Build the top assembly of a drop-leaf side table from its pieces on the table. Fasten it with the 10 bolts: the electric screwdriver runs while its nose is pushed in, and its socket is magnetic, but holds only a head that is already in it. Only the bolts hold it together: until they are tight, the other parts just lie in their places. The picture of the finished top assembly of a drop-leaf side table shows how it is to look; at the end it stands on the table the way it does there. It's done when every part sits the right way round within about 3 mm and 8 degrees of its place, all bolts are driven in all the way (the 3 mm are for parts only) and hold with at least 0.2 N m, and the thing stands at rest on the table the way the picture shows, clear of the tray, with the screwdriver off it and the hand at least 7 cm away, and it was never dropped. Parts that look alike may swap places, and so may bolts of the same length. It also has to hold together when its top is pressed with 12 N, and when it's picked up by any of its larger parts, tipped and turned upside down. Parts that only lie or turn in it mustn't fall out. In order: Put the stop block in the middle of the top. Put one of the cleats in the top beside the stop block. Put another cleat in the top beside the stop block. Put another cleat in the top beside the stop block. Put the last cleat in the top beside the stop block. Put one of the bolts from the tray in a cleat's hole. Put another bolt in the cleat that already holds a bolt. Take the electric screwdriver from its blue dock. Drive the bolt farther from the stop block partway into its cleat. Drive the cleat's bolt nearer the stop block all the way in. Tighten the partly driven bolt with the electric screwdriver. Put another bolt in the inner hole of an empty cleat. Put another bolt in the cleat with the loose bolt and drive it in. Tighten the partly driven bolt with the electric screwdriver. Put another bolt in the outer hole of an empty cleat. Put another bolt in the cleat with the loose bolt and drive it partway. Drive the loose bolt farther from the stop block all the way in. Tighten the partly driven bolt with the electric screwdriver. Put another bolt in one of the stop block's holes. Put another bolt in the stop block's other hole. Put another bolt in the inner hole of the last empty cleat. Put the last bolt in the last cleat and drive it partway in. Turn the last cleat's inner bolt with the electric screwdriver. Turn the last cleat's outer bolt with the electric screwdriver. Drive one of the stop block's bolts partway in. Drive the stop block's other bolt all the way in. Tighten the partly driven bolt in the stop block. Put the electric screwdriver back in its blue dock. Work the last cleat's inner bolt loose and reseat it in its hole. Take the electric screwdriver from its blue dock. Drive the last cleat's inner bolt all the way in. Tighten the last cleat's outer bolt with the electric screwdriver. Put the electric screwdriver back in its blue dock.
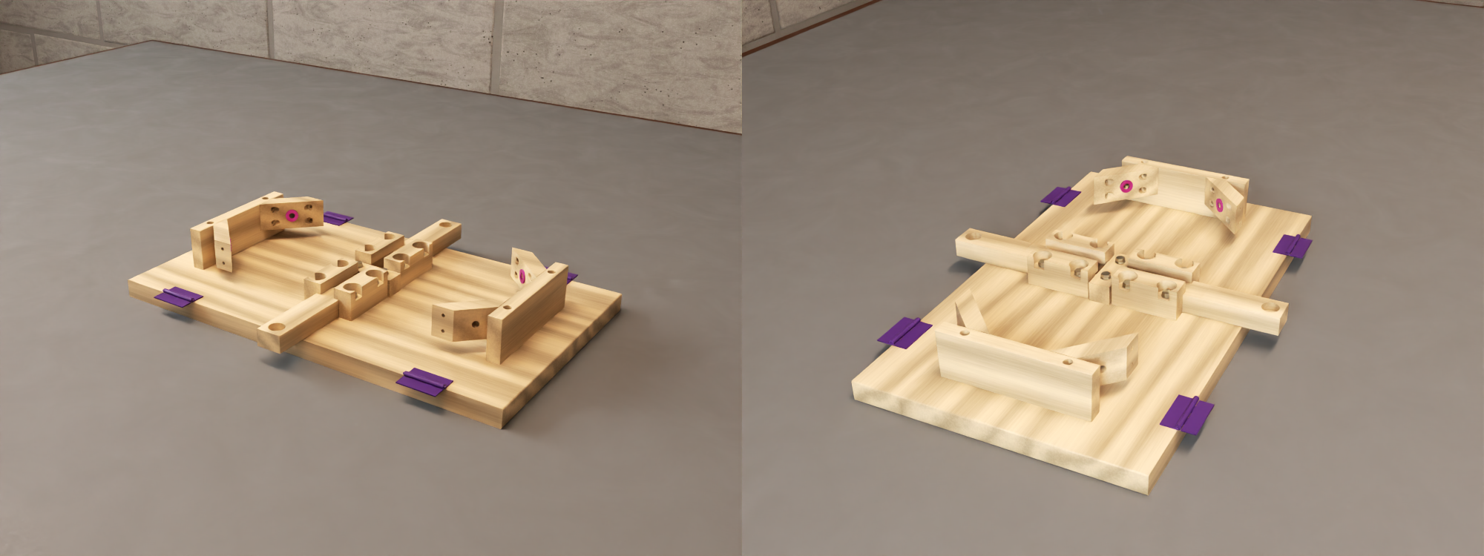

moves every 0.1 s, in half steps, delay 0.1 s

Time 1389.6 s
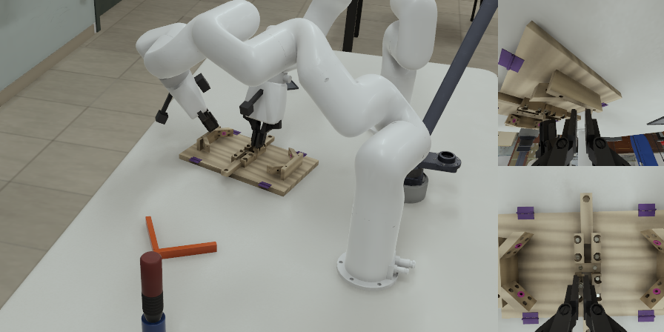C531 R514711635484596475417500555005e593585677 L484707649553584513478499598011e519622566

hold
hold
hold
hold
hold
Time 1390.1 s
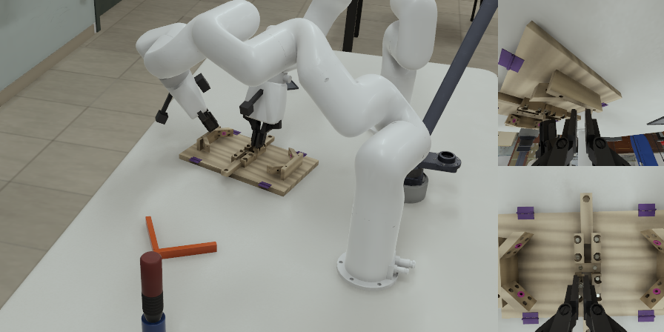C531 R514711635484596475417500555005e593585677 L484707649553584513478499598011e519622566

hold
hold
hold
hold
hold
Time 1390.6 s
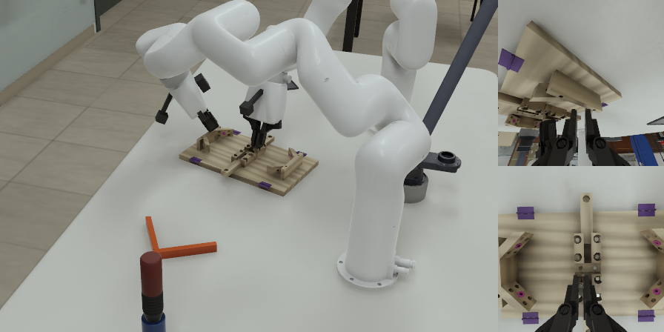C531 R514711635484596475417500555005e593585677 L484707649553584513478499598011e519622566

hold
hold
hold
hold
hold
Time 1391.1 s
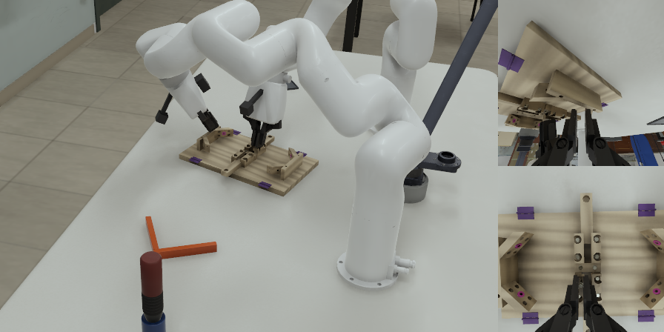C531 R514711635484596475417500555005e593585677 L484707649553584513478499598011e519622566

hold
hold
hold
hold
hold
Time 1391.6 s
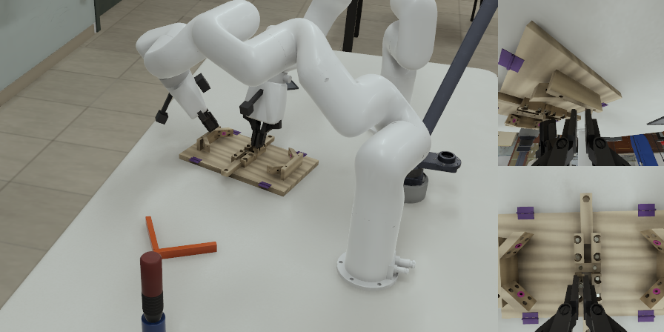C531 R514711635484596475417500555005e593585677 L484707649553584513478499598011e519622566

hold
hold
hold
hold
hold
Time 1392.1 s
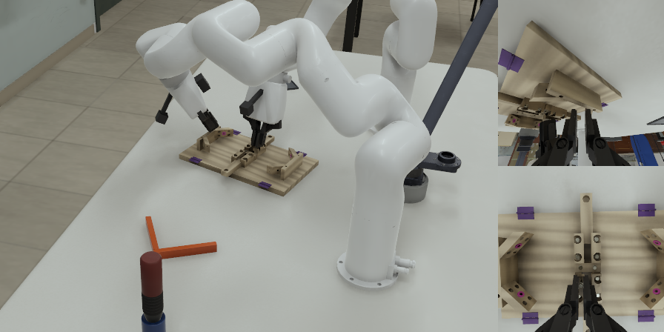C531 R514711635484596475417500555005e593585677 L484707649553584513478499598011e519622566

hold
hold
hold
hold
hold
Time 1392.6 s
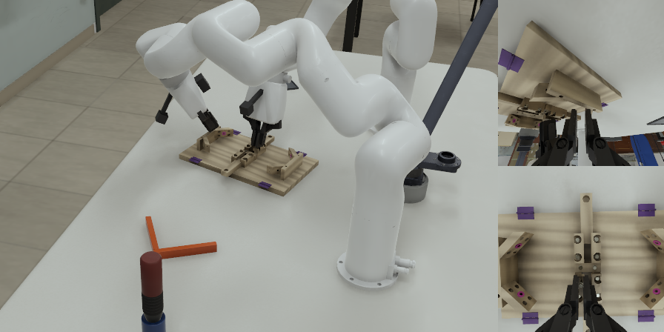C531 R514711635484596475417500555005e593585677 L484707649553584513478499598011e519622566

hold
hold
hold
hold
hold
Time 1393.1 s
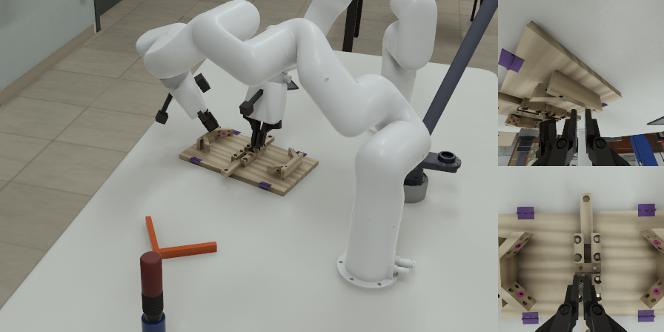C531 R514711635484596475417500555005e593585677 L484707649553584513478499598011e519622566

hold
hold
hold
hold
hold
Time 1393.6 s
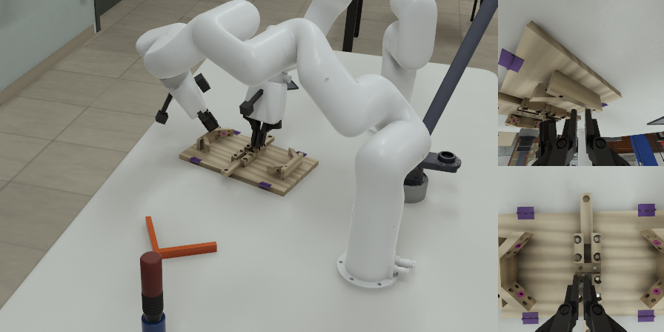C531 R514711635484596475417500555005e593585677 L484707649553584513478499598011e519622566

hold
hold
hold
hold
hold
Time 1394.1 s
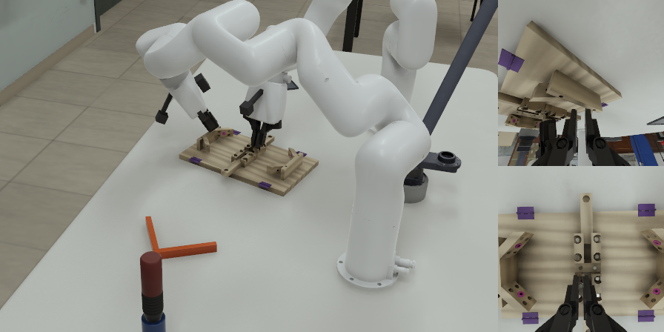C531 R514711635484596475417500555005e593585677 L484707649553584513478499598011e519622566

hold
hold
hold
hold
hold
